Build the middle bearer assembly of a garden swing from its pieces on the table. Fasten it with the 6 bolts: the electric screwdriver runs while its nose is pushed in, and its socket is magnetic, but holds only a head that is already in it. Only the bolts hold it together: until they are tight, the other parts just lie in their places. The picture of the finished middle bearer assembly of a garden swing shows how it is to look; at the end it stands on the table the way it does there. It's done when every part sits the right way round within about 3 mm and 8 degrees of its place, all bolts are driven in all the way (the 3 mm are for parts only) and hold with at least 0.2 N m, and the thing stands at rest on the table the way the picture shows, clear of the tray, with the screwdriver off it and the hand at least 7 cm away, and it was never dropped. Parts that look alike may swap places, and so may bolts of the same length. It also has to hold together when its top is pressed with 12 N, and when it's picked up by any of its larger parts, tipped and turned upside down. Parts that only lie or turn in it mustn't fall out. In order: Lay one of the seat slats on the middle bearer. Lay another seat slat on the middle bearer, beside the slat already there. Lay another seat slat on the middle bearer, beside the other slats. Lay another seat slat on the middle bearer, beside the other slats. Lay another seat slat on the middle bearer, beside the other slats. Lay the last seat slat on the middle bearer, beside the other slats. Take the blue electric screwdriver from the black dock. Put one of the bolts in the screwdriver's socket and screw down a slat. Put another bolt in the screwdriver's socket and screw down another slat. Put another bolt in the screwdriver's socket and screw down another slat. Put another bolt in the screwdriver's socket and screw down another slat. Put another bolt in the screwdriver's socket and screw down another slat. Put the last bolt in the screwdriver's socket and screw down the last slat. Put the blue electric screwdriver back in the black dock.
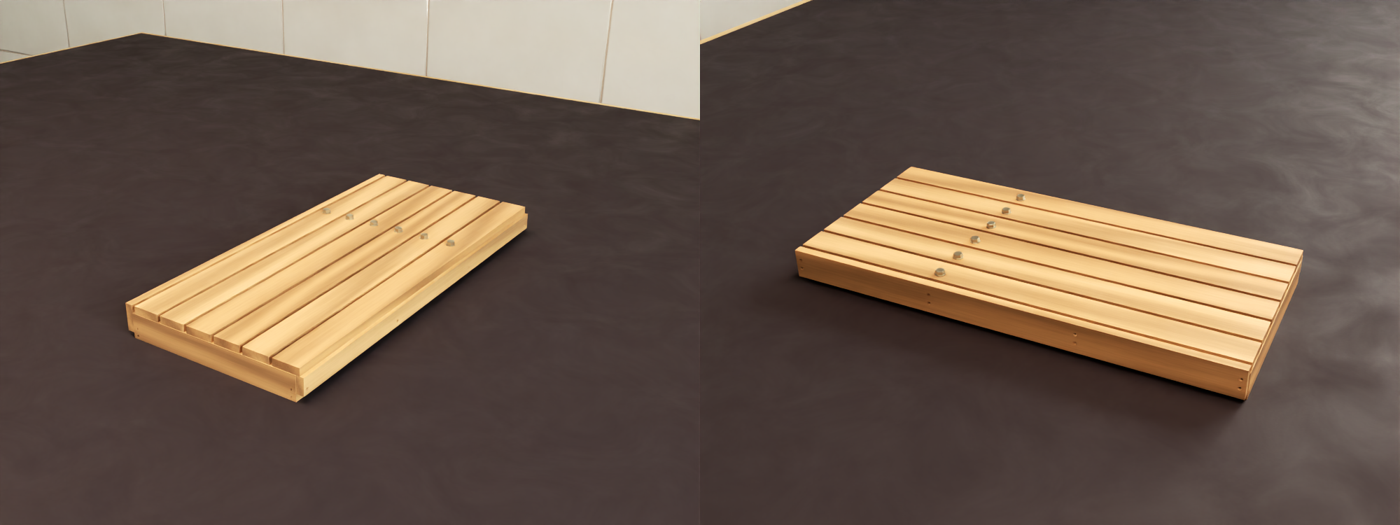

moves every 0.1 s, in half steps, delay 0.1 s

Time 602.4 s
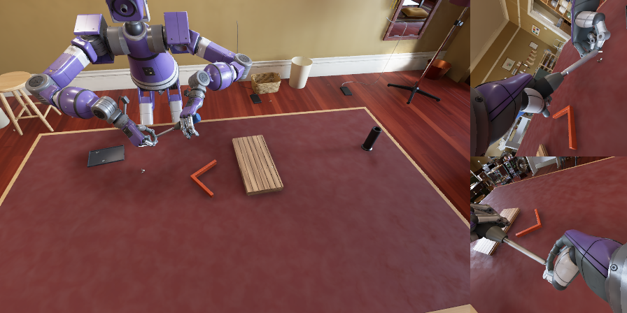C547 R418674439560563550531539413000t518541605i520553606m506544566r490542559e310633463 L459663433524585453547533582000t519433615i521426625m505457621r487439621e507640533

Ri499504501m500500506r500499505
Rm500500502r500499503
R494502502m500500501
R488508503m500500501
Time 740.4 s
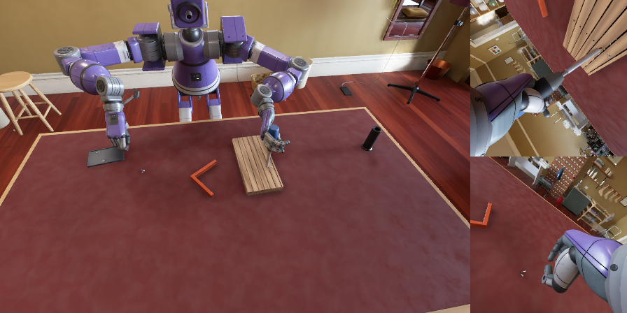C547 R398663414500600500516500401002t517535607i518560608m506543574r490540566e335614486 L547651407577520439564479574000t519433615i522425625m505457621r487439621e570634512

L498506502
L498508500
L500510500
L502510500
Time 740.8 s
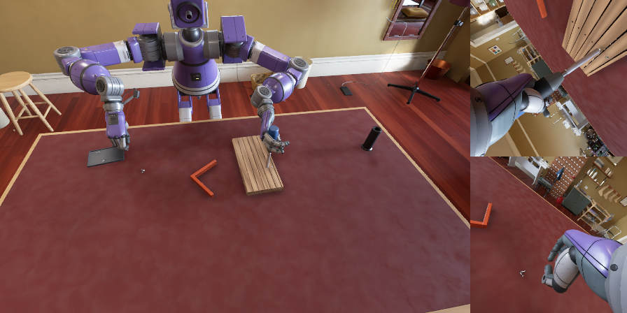C547 R398663414500600500516500401002t517535607i518560608m506543574r490540566e335614486 L547652407577520439564479574000t519433615i522426625m505458621r487439621e570635513

L502510500
L500512500
L500512500
hold
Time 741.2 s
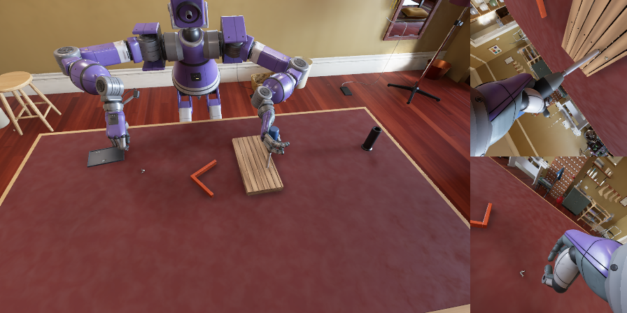C547 R398663414500600500516500401002t517535607i518560608m506543574r490540566e335614486 L547653407577520439564480574000t519433615i522426625m505458621r487439621e570635513

Le500496500
L498510500
hold
L498510502
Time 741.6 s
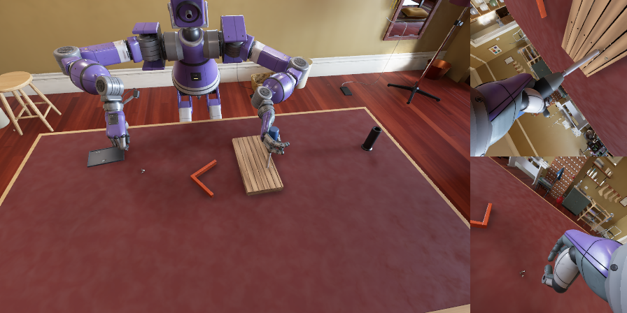C547 R398663414500600500516500401002t517535607i518560608m506543574r490540566e335614486 L547653407577520439564480574000t519433615i522426625m505457621r487439621e570634513

hold
L500510500500500500500
hold
L500510500
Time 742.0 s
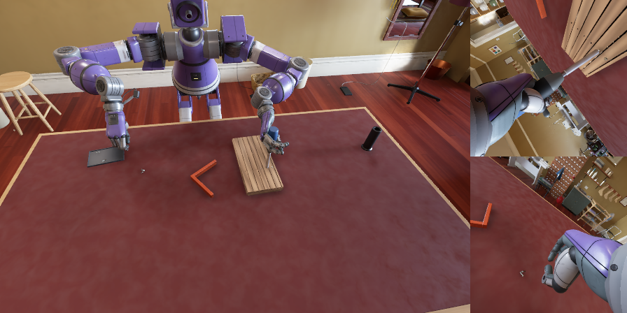C547 R398663414500600500516500401002t517535607i518560608m506543574r490540566e335614486 L546653407577520439564480574000t519433615i522426625m505457621r487439621e570634513

L502510500
hold
L500510500
hold
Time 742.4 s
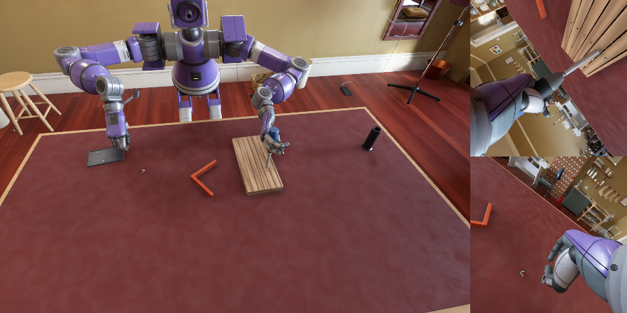C547 R398663414500600500516500401002t517535607i518560608m506543574r490540566e335614486 L547653407576520439564480574000t519433615i522426625m505457621r487439621e570634513

L500510500
hold
L500512500
hold
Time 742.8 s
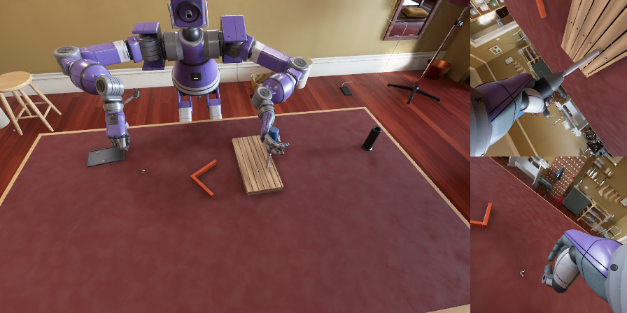C547 R398663414500600500516500401002t517535607i518560608m506543574r490540566e335614486 L547653407576520439564480574000t519433615i522426625m505457621r487439621e570634513

L500510502
L500510502
hold
L500510500
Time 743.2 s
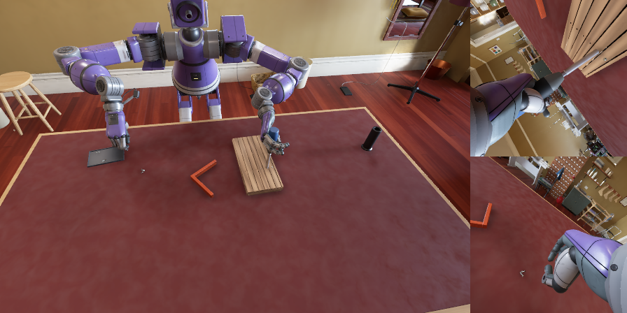C547 R398663414500600500516500401002t517535607i518560608m506543574r490540566e335614486 L547654407576520439564480574000t519433615i522426625m505457621r487439621e570634513

hold
hold
hold
hold
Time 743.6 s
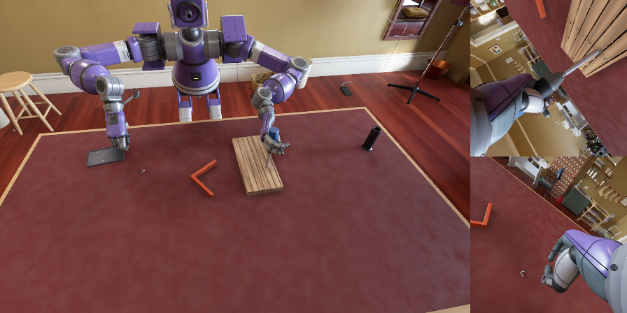C547 R398663414500600500516500401002t517535607i518560608m506543574r490540566e335614486 L547654407576520439564480574000t519433615i522426625m505457621r487439621e570634513

L500510500
hold
hold
L498510500
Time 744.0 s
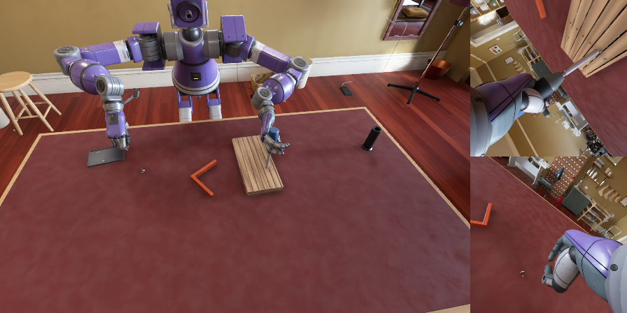C547 R398663414500600500516500401002t517535607i518560608m506543574r490540566e335614486 L547654407576520439564480574000t519433615i522426625m505457621r487439621e570634513

hold
hold
L500510500
hold
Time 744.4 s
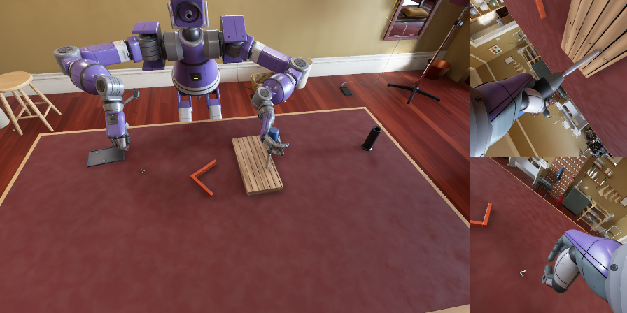C547 R398663414500600500516500401002t517535607i518560608m506543574r490540566e335614486 L547654407576520439564480574000t519433615i522426625m505457621r487439621e570634513

hold
hold
L500510500i499510499
hold
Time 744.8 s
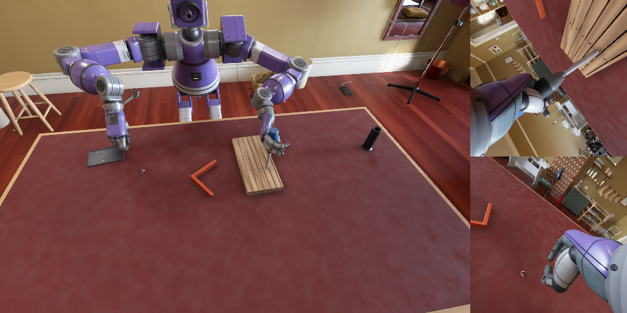C547 R398663414500600500516500401002t517535607i518560608m506543574r490540566e335614486 L547654407577520439564480574000t519433615i522426625m505457621r487439621e570634513

hold
hold
L500510500
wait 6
Lm500506498
hold
Lm500506497
Lm500507495
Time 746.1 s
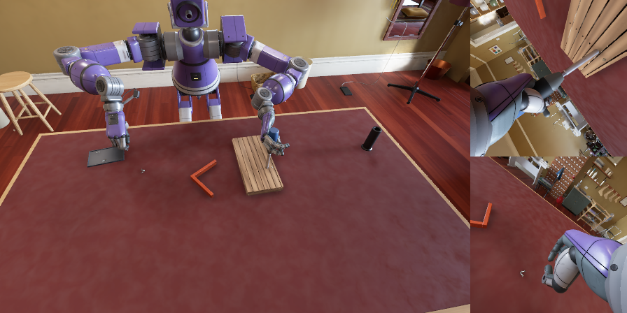C547 R398663414500600500516500401002t517535607i518560608m506543574r490540566e335614486 L547654407576520439564480574000t518433615i521426625m505457621r487439621e570634513

hold
Lm500506497
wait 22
Li500510499m500507496
hold
hold
Lm500506497
hold
hold
hold
hold
hold
hold
hold
hold
hold
hold
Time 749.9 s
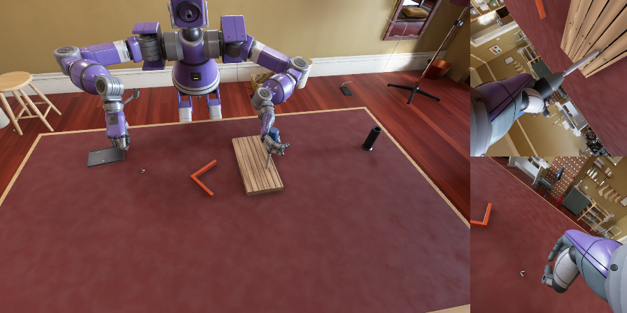C547 R398663414500600500516500401002t517535607i518560608m506543574r490540566e335614486 L547654407576520439564480574000t518433615i521426625m505457621r487439621e570634513

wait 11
Lt504473478
hold
hold
hold
hold
R502508498500494500500 L500506500
R504518494500484500500 L502500500500500500500
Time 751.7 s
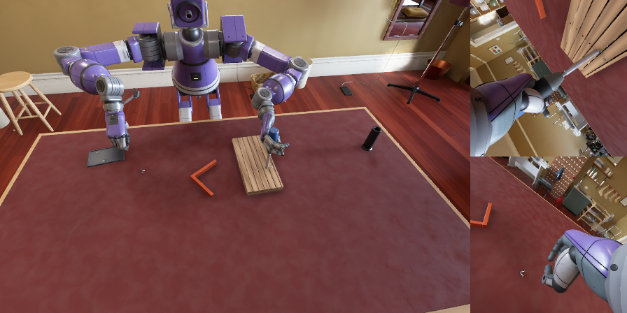C547 R398663414500600500517500401002t517535607i518560608m506543574r490540566e335614486 L547654407576521439564480574000t519433615i521426625m505457621r487439621e570634513

R503528490498474500500 L506498506496502504500
R503532488498470500500 L511500513491502509500
R503536492500466500500 L518504523483500515500
R501536492500466500500 L524506528477498520500
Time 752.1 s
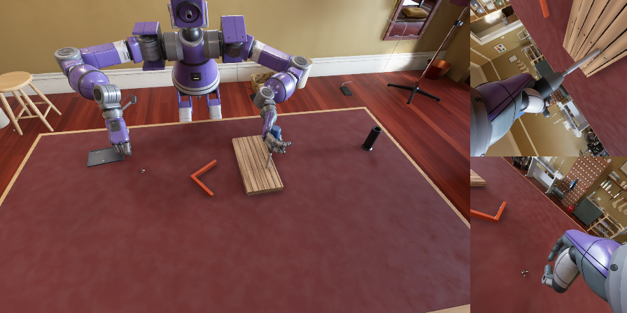C547 R399669412500600499536500407002t517535607i518560608m506543574r490540566e335615486 L549654409575521437566487574000t519433615i521426625m505457621r487439621e571634516

R499538492500466500500 L528508532476500522500
R499538492500464500500 L528510532476500522500
R501536492500464500500 L524508528477500520500
R503536490500464500500 L522504526479500520500
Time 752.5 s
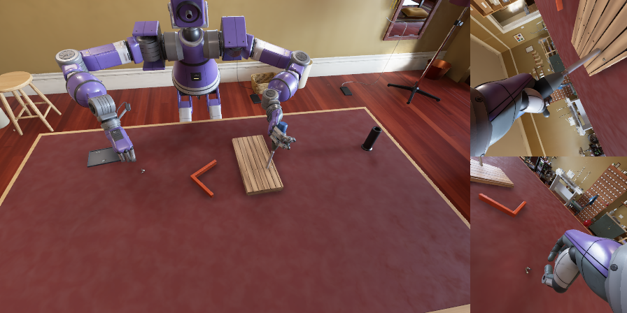C547 R399678410500600500560500420002t517535607i518560608m506543574r490540566e335617485 L555656416572521434566511575000t519433615i521426625m505457621r487439621e574633527

R503534490500466500500e512504479 L507494516487500515500
R501536488500466500500 L488484501499500510500
R499536486498466500500 L461482487507502514500
R499536488498466500500 L432492479513504519500e491514459
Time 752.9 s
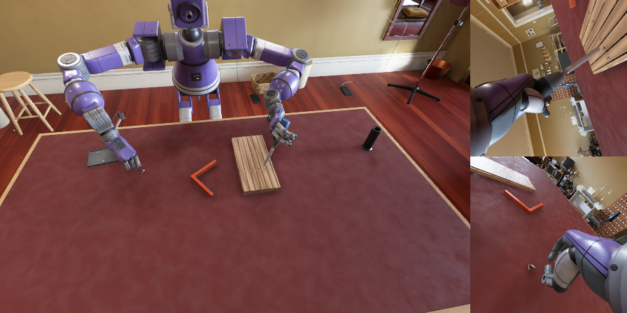C547 R400686408500600500579500438002t517535607i518560608m506543574r490540566e338619480 L554654418569524432564522573000t519433615i521426625m505457621r487439621e575632532

R501532488500468500500 L416502474516506523500
R501526490500472500500 L408506473518506525500
R502518496500482500500 L406510475520506527500
L402508473518508527500e472522426
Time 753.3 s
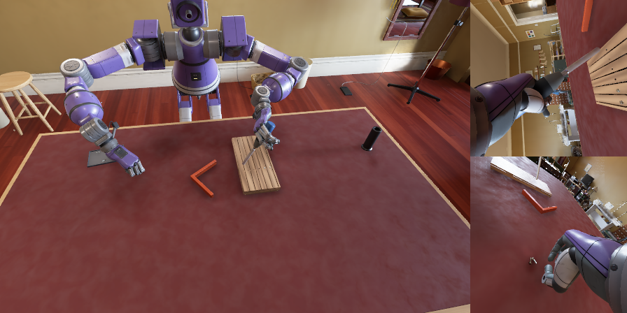C547 R400692405500600499590500457002t517535607i518560608m506543574r490540566e342623475 L535656412561543434564523573000t519433614i521426625m505457621r487439621e572637520

L404508471518508525500
L404506471518508525500
L402506473518508527500
L404506475516508527500i500510499e455512435
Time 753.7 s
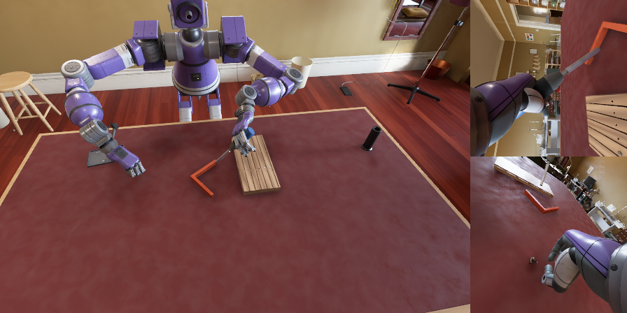C547 R400692405500600500591500458002t517535607i518560608m506543574r490540566e342624475 L513659406547562438563525573000t519432614i521426625m505457621r487439621e564642504

R500500500 L402504471516508527500
L405504469516508527500
L412502472516508525500
L420502478514508523500
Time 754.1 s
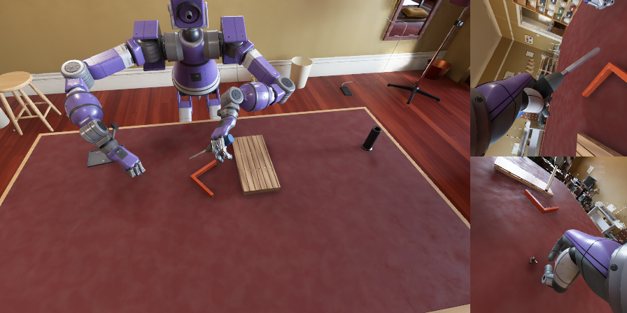C547 R400692405500600500591500458002t517535607i518560608m506543574r490540566e342624475 L491661400530577444562528573000t519432614i522426625m505457621r487439621e552645489

L441502482509506517500
L459502489507504514500e476498480
L475500494
L492498499502502504500
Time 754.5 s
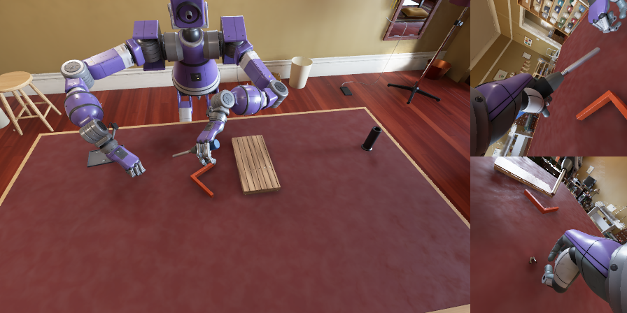C547 R400692405500600499591500458002t517535607i518560608m506543574r490540566e342624475 L479662396519584449562530573000t519432614i522426625m505457621r487439621e544646482

hold
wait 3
L500498500500500500500
hold
hold
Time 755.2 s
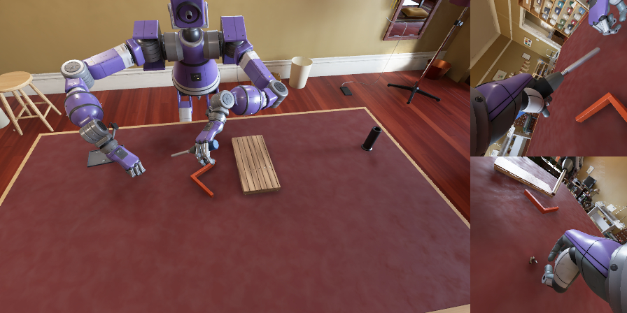C547 R400692405500600500591500458002t517535607i518560608m506543574r490540566e342624475 L478662396518584450562530572000t519432614i522426625m505457621r487439621e543646481

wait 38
R502502504
R509510511
R515518519498498500500
R516522521
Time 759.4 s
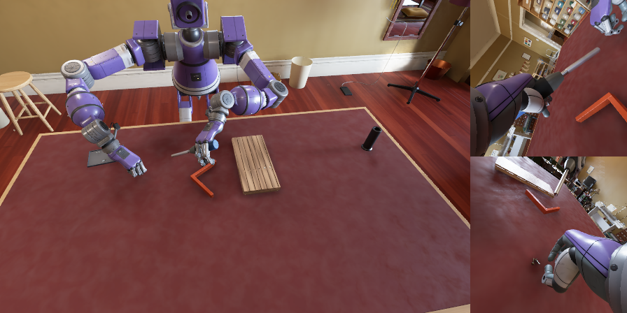C547 R402694407500600499591500458002t517535607i518560608m506543574r490540566e342624475 L478662396518584450562530572000t519432614i522426625m505457621r487439621e543646481

R513522517
R509522507
R504516502
R500508500
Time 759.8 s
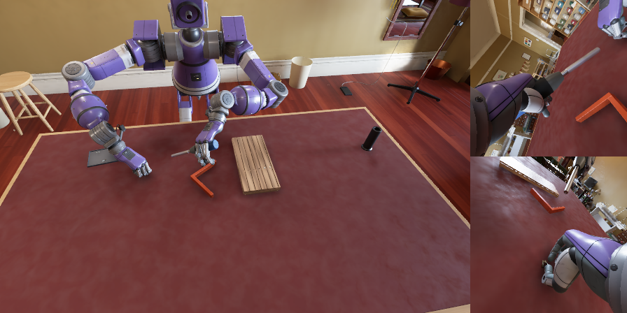C547 R404699410500600499591500459002t517535607i518560608m506543574r490540566e342625475 L478662396518584450562530572000t519432614i522426625m505457621r487439621e543646481

hold
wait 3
R500502500
R500504500502498502500i500499500
R500506500 Lt503474479m500506498
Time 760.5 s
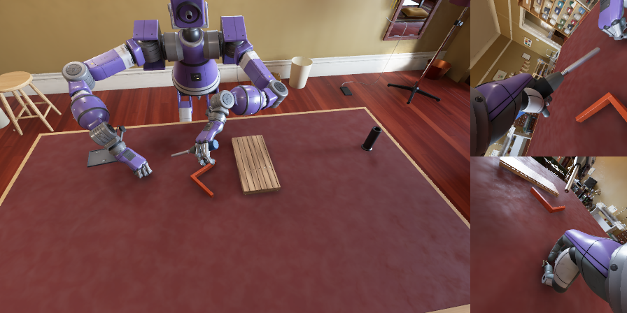C547 R404699409500600499591500459002t517535607i518560608m506543574r490540566e342626475 L478662396518584449562530572000t519432614i522426625m505457621r487439621e543646481

hold
Lm500506497
R500506502 Lm500507496
R502508500t501501499i500499500
R504508500t501503498i500497499m500500498r500500498
R508506497t501506497i501496498m500500497r500500497
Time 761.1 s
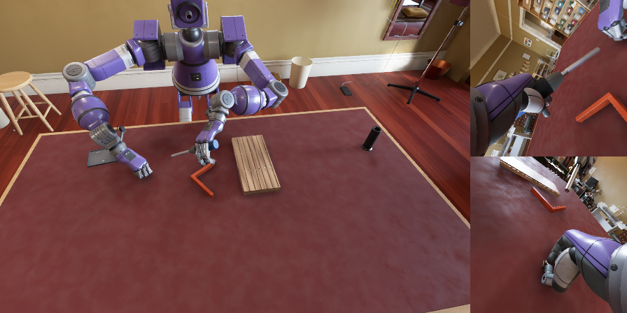C547 R405699409499600499591500460001t517535606i519558607m506543574r490540566e343626474 L478662396518584449562530572000t519433614i522426625m505457622r487439621e543646481

R510506497i501496499m500500497r500500497
R510506497m500500497r500500497
R508504497t500502500i500499501m500500497r500500497 L500498502
R506506500t500503500m500500497r500500497
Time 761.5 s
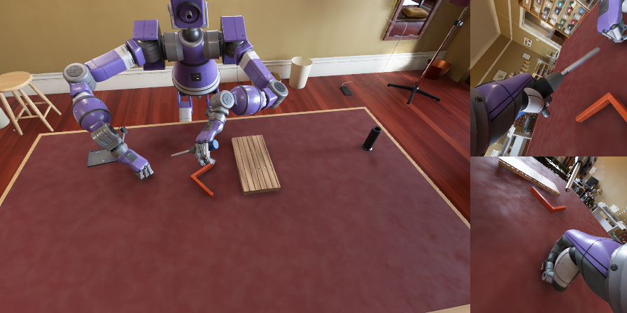C547 R406700408499600500591500460000t518539604i520553604m506543570r490540562e344627473 L478662396518584449562530572000t519433614i522426625m505457622r487439621e543646481

R504506500m500500497r500500497
Rt500502500i499501502m500500497r500501497
Rt500501500i499502502m500500497
Rt500500501m500501499r500502499
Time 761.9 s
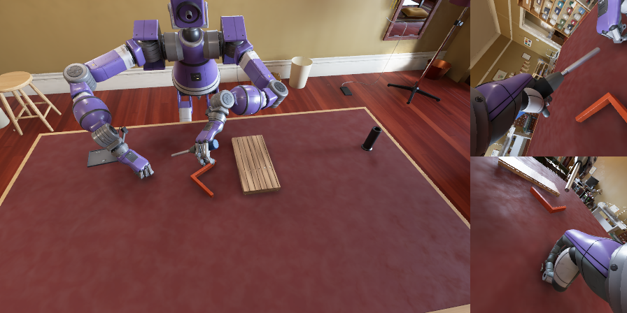C547 R407700408499600500591500460000t518539605i519553605m506543566r490541558e344627473 L478662396518584449562530572000t519433614i522426625m505457622r487439621e543646481

Ri499503503m500501501r500501501
Rt500499501m500500503r500500503e501566520 Lm500507496
Rt500501500i499502502m500500504r500499504
Rt500504499i500498500m500500502r500499502
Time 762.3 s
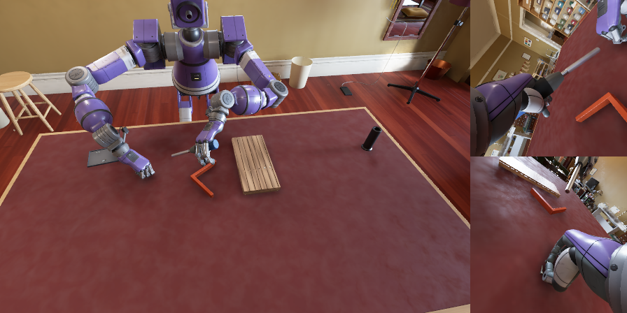C547 R408700408500600499592500460000t518539605i519554606m506544567r490542560e344630474 L478662396518584449562530572000t519433614i522426625m505457621r487439621e543646481

Rm500501499r500500499
Rt501504498i501496499m500500497r500500497
Rm500500497
Rm500500497r500501497
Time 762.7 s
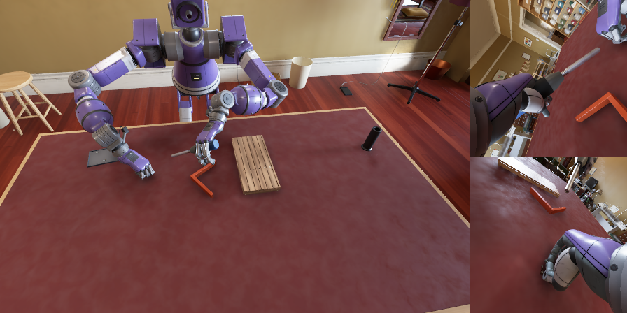C547 R407700408500600499591500460000t518540605i519554605m506544566r490541559e344635475 L478662396518584449562530572000t519433614i522426625m505457621r487439621e543646481

hold
R498506502m500501498
R498504502r500501499
R498498502 Lm500506497
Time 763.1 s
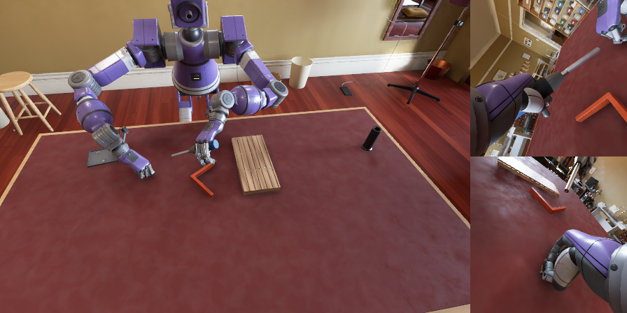C547 R407700408500600500591500460000t518540605i520554605m506545563r490542556e344635475 L478662396518584450562530572000t519433615i522426625m505457621r487439621e543646481

R500494502
R500486500
R500480500t500504499
R500476500
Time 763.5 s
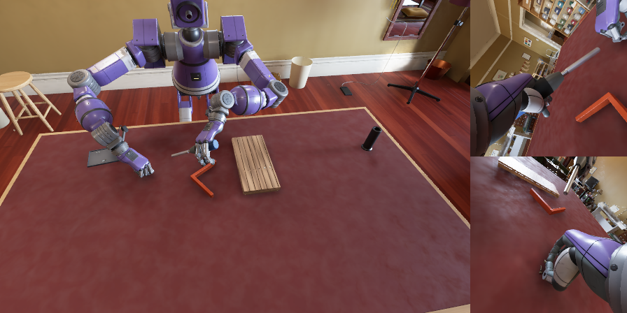C547 R407698408499600500591501460000t518540605i520554606m506545563r490543556e344634476 L478662396518584450562530572000t519433614i522426625m505457621r487439621e543646481

R498478500i500496498
R498486500t500504498i500495498
R500496500
hold
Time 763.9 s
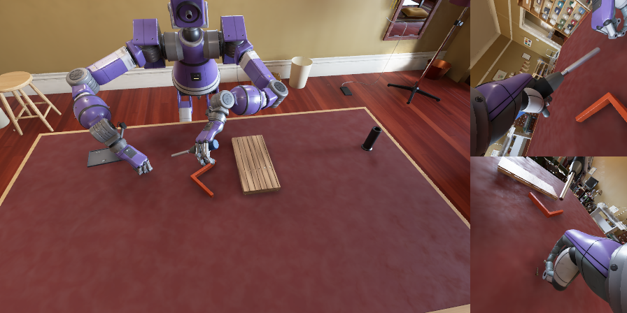C547 R407694408499600500592501460000t518541605i519554607m506545563r490543556e343633476 L478662396518584449562530572000t519433614i522426625m505457621r487439621e543646481

hold
hold
R500498500500502500500
R504488500500508500500
R508482501500516500500
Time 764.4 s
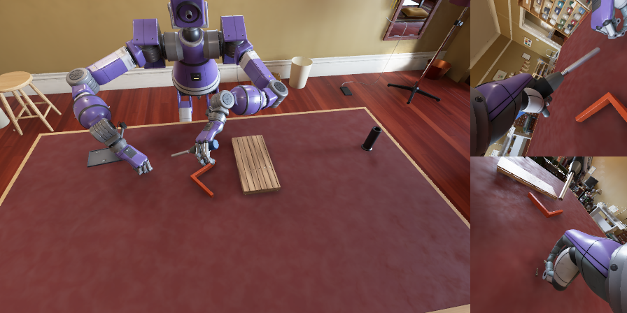C547 R407694408499600500591501458000t518541605i519553607m506545563r490543556e343632476 L478662396518584450562530572000t519433614i522426625m505457621r487439621e543646481

R514484503500524500500
R518488505500532500500i501495497
R523490506500536500500
R523488506500536500500
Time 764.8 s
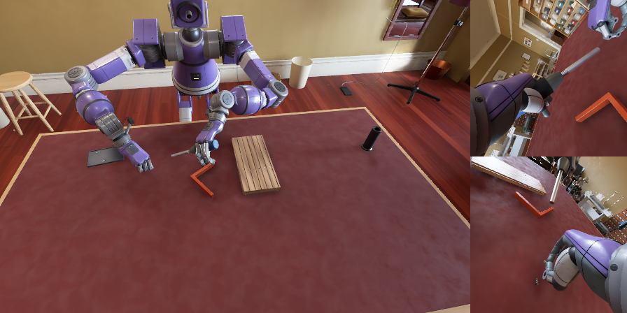C547 R410690409499600500580501441000t518541605i519553607m506545563r490543556e342631477 L478662396518584450562530572000t519433614i522426625m505457621r487439621e543646481

R522488504500534500500
R522490504500536500500
R522492504500536500500e507500489
R522492504500536500500
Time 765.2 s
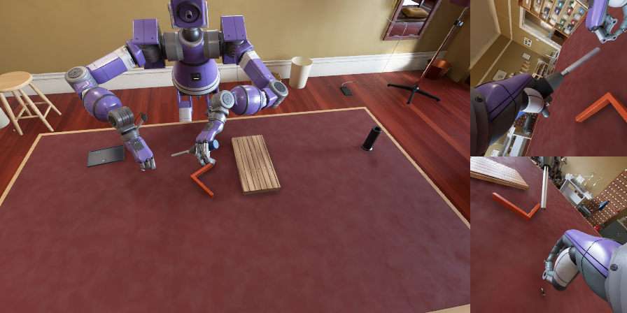C547 R415688410499600500562501421000t518541605i519553607m506545563r490543556e343631476 L478662396518584450562530572000t519433614i522426625m505457621r487439621e543646481

R522490502500536500500
R520486503500536498500
R520486503499534492500
R518488503497530484500t500504498
